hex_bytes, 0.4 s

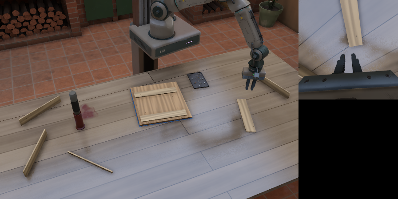R 551 1012 1235, 0 100 -1, -99 0 14, 17. Base. Camera 1097, 0 66 75, 100 0 0

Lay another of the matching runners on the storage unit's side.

4E84CB8087FA8003E1D8C800800800
